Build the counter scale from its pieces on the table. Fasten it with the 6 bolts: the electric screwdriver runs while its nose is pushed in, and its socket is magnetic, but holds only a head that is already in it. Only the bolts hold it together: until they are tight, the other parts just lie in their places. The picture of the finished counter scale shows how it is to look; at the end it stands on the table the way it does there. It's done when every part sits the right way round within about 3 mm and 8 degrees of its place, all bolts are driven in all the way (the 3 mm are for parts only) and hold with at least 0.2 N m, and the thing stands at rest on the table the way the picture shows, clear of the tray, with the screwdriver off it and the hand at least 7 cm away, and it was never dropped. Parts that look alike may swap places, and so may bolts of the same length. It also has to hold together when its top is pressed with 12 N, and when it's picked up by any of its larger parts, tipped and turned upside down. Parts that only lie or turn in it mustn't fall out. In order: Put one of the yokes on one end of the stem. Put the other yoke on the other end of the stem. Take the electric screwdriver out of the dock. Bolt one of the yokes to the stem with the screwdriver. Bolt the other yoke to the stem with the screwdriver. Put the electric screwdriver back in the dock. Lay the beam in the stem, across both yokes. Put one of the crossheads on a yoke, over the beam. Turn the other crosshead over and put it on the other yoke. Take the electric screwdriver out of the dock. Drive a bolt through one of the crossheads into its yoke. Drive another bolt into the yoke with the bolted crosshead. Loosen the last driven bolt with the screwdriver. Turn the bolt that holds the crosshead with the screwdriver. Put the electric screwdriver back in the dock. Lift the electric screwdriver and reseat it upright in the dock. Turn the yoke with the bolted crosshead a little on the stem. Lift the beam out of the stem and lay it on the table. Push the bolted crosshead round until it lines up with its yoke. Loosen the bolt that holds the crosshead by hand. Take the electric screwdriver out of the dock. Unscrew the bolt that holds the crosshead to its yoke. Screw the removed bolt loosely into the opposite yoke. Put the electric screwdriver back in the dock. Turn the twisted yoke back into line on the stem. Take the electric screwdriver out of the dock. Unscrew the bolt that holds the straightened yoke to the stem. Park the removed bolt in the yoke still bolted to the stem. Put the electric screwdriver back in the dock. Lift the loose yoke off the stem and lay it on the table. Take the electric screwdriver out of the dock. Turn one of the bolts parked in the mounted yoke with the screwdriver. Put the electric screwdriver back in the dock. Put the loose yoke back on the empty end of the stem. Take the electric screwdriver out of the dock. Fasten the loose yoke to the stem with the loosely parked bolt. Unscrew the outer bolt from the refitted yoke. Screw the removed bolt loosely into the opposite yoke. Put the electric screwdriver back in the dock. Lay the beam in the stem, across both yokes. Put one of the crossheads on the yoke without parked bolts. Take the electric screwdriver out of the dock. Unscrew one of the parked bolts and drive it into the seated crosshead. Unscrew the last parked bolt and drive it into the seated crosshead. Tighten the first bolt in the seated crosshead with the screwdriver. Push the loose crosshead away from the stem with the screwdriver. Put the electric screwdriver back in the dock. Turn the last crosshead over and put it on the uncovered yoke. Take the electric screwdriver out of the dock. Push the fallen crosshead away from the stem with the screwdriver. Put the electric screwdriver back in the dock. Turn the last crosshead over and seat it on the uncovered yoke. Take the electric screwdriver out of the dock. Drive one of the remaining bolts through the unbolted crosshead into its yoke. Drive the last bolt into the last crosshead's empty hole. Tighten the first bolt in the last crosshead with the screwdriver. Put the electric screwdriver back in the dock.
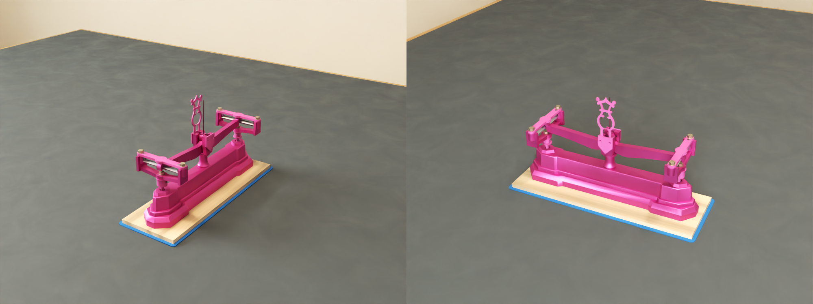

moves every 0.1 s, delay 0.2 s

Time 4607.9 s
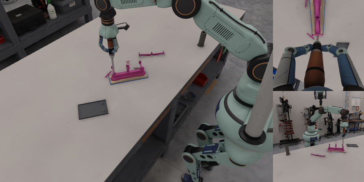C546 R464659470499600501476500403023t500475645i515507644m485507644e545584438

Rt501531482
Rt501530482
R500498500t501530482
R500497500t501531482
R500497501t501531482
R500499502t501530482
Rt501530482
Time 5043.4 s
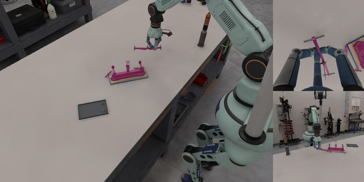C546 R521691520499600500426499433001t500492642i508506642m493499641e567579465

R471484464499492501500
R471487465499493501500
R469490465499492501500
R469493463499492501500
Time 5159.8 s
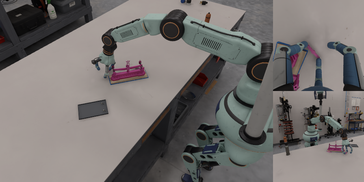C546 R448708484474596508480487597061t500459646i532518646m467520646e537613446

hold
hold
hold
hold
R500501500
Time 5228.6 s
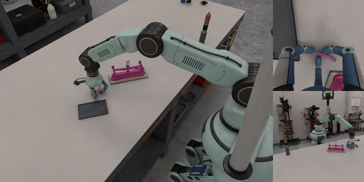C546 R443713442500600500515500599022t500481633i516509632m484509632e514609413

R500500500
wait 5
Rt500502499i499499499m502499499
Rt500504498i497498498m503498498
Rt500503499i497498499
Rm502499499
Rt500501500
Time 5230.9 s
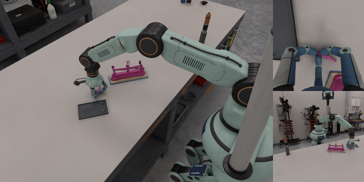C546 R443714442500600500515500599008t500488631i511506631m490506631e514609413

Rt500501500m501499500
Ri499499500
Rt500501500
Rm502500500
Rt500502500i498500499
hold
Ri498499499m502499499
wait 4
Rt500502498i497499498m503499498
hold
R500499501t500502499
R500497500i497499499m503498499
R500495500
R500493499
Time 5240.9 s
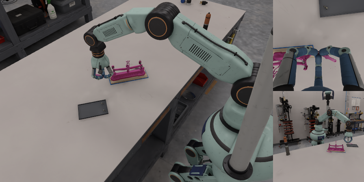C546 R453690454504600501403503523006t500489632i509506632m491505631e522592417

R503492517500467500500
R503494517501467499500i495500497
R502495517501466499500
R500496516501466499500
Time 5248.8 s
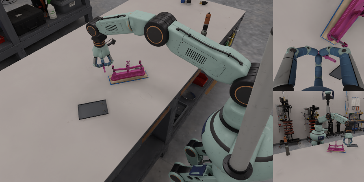C546 R452691476500600509528509404006t500489632i509506631m491505631e522603425

R522500506503500499500
R520501506502500499500
R514502504
R507504502501500499500
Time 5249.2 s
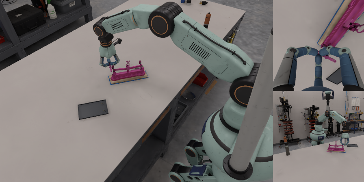C546 R461691479501599513528512405006t500489632i509506631m491505631e526594426

R503505500
R500504499
R500502498
hold
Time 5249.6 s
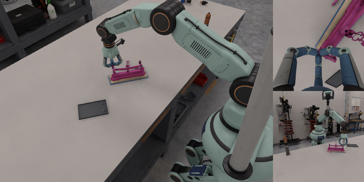C546 R463693480502599514528513405006t500489632i509506631m491505631e526594426

R500500498
hold
hold
hold
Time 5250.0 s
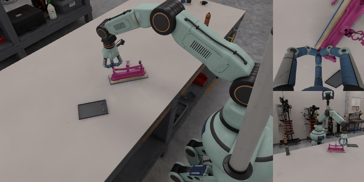C546 R463693479502599514528513405006t500489632i509506631m491505631e526593426

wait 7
R500501499
R500501499499500500500
hold
R500500500500500500500
hold
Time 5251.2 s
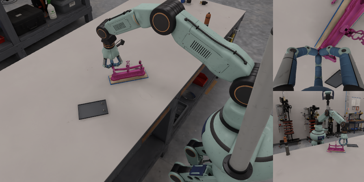C546 R463693479502599513528512405005t500489632i509505631m491505631e526594426

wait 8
R501500499
R501499498
hold
hold
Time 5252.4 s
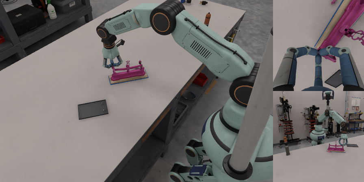C546 R463693479502599513528512405005t500489632i509505631m491505631e526593426

hold
hold
hold
hold
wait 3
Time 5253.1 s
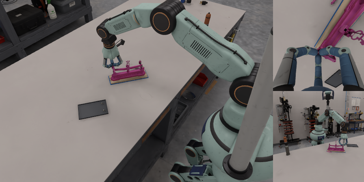C546 R463693479502599513528512405005t500489632i509505631m491505631e527593426

hold
hold
R500501499
R500501499499500500500
R500501498498500500500
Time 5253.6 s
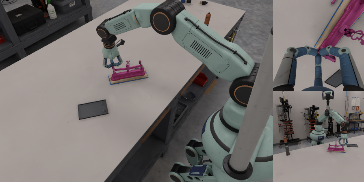C546 R463693479502599513528512405005t500489632i509505631m491505631e527593426

R500501499
R500502499498500499500
R500502499497500499500
R500502500
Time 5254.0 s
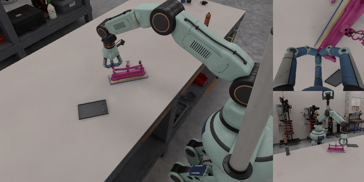C546 R463693479502599511528510405005t500489632i509505631m491505631e526595426

R500502500498500499500
R500501500497500499500
R500502501497500499500
R500502501498500500500
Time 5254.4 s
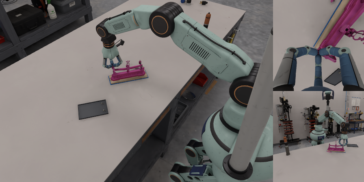C546 R463694479503600507529506404006t500489632i509505631m491505631e526598428

R500501501498500500500i496500497
R500501501m505500498
Ri495499497
R500500500m504500498
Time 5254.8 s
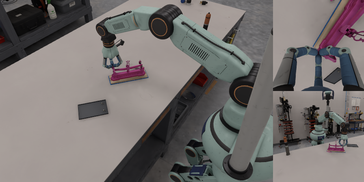C546 R462694479504600504529503404006t500489632i510506631m491506631e526600429

hold
Rm505499497
hold
hold
hold
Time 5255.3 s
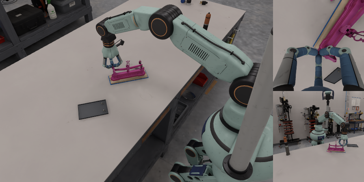C546 R463694479504600504528503404006t500490632i510506631m491506631e526600429

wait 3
Ri496499498m504499498
Ri499500499m501500499
Rt500499500i501501500m499501500
Rt500496500i503502500m497502500
hold
Ri502501500
Rt500494500i505502500m495503500
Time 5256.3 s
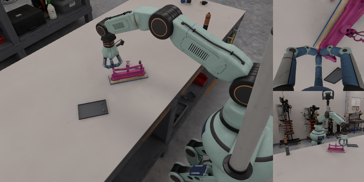C546 R463694479504600504528503404011t500486632i512507631m489507631e526600429

Rt500493501i506503501m494503501
Rt500494501m494503501
Ri503502501
hold
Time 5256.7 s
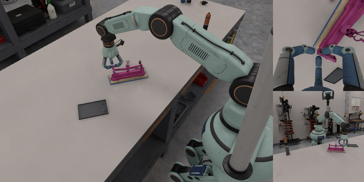C546 R463694479504600504528503404024t500480632i517510632m483510632e526600429

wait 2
R500498500
R501496500
R500492500
R499489499t500499500i501501500m499500500
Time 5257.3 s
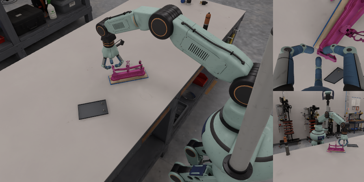C546 R463694479504600504529503404027t500478633i518511632m481511632e526599429

R498485493
R498483487499500501500t500498500i502501500m498501500
R497483482498500502500t500498500i502501500
R496484479497500502500t500498500i502501500m498501500
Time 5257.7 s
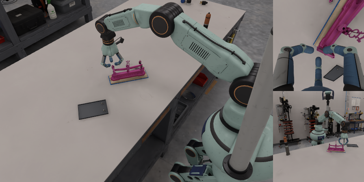C546 R462689477503600504529503404029t500477633i519511633m481511632e527594427

R497488482497500502500
R497492486
R499496493
hold
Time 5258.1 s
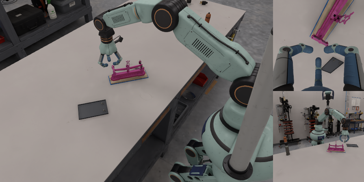C546 R461682469500600500528500404033t500475633i521512633m479512632e528588423

hold
hold
hold
hold
hold
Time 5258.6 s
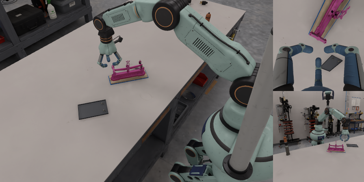C546 R461682468500600500528500404033t500475633i521513633m478512632e528587423

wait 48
Rt500499501i501500501m499501501
Rt500492507i507504507m493504507
Rt500479513i523513515m477513515
Rt500458514i536521514m464521514
Rt500458507i540523506m461523506
Rt500470500i528516499m473516499
Rt500483497
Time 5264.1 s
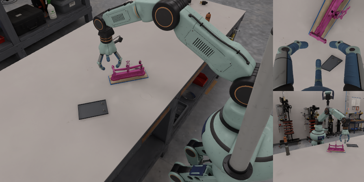C546 R461682468500600500528500404100t500442649i551529649m449529649e528587423

hold
hold
Rt500499500
hold
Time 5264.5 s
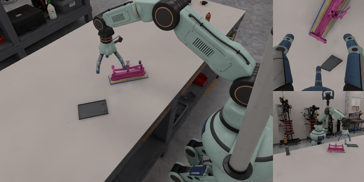C546 R461682468500600500528500404142t500418646i571541647m430541647e528587423

hold
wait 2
R501499501t500510500i492495500m508495500
R505495504499501500500t500513500i490494500m511494500
R512491507498503499500t500511500i491495500m510494500
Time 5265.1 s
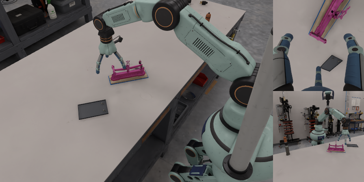C546 R461682468500600500528500404142t500421647i569540647m432539647e528587423

R521486510498504498500t500507499i491495499m509495499
R528482513498505498500t500506500i491495500m510494500
R535479518498507498500t500505500i491495500m510494500
R540478520498508497500t500506500i490494500m511494500
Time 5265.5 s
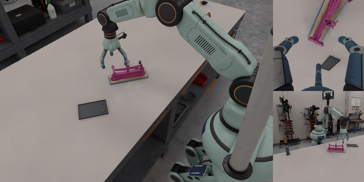C546 R469676472502600497523497403112t500434647i555532647m446531646e533582425

R542477520498508497500t500507500i491495500m510494500
R543477521498509498500t500508500i491495500m510494500
R543479521499509498500t500509500i490494500m510494500
R542481521499509498500t500509500i490494500m510494500
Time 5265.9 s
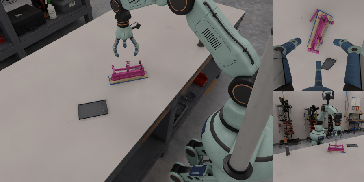C546 R487666481504600494510494401089t500443647i544526647m458524647e543573428

R542481521499509499500t500508500i490494500m504498500
R542480520500509499500t500511500i495497500m504498500
R543480520501509499500t500512500i496498500
R543480521501509499500t500502500i496498499m504498500
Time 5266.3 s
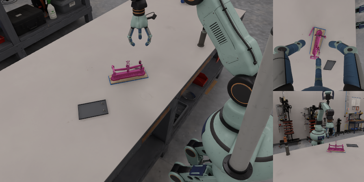C546 R506657491504600493496493400066t500454647i533519647m466520647e553566429

R543480521501510499500t500509498i484491495m516491496
R542481521501510499500t500519494i474485489m526485489
R543482520501510499500t500520494i478487490m523487489
R544484520501510499500t500496502i513507504m487507504
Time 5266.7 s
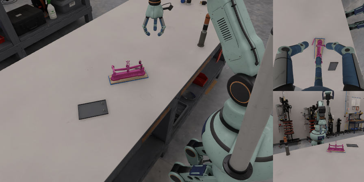C546 R525648500504600494481494402033t500469644i518511642m482511643e562561430

R545483520502509500500t500488505
R545483521502509500500
R545484522502510500500t500496501
R545484523503510500500
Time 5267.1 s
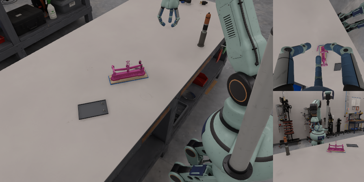C546 R543641508503600495468496405047t500466646i527515646m473515646e569559431

R544484522503509500500
R543485521502509500500
R544486523502510500500
R544488523502509500500
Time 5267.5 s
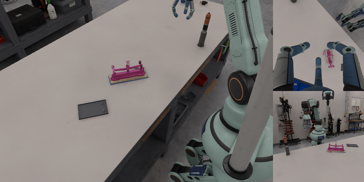C546 R564633519501600498453499412055t500464647i531518646m469518647e579559435

R539492518501507500500
R531495514501506500500
R521498510500505501500
R512499506
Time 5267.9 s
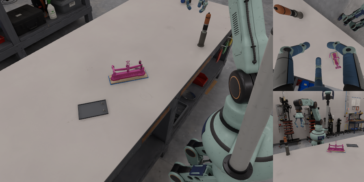C546 R582629528500600500443500418055t500464647i531518646m469518647e586563441

R505500503500501500500
R501500501
hold
hold
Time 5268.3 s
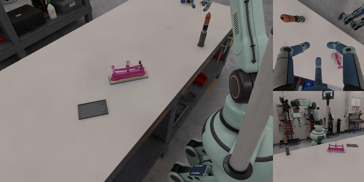C546 R585629530500600500440500420055t500464647i531518646m469518647e588564443

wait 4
B500498500
B500493500
B500487500
B500481501
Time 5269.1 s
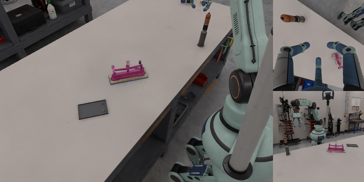C546 R585629530500600500441500420055t500464647i531518646m469518647e588564443

B500475501
B499471501
B499468500
B500466500
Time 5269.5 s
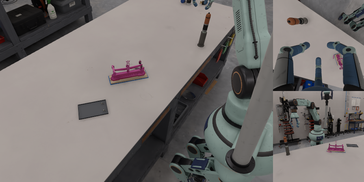C546 R590629538500600500441500419055t500464647i531518646m469518647e594564452

B500466501
B500468501
B499470501
B499473500
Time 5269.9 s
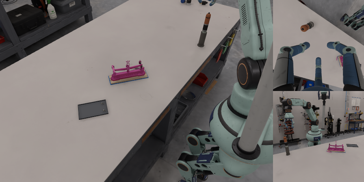C546 R599629550500600500441500419055t500464647i531518646m469518647e603564464

B500478500
B500485500
B500491501
hold
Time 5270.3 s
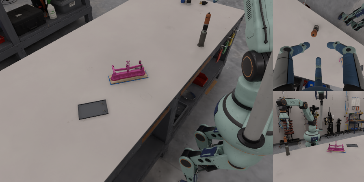C546 R606629559499600500441499419055t500464647i531518646m469518647e609564472

hold
hold
hold
hold
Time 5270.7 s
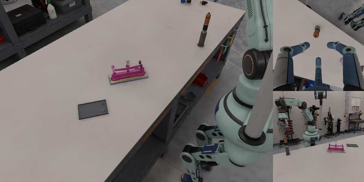C546 R606629560500600500441500419055t500464647i531518646m469518647e609564472

R500500500
hold
hold
hold
hold
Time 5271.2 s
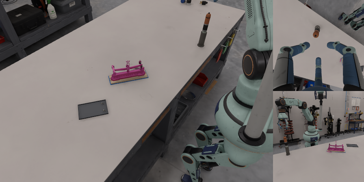C546 R606629559500600500441500419055t500464647i531518646m469518647e609564472

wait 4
R500501500
R501505500
R502510500
R503517501
R503523501
R503525501
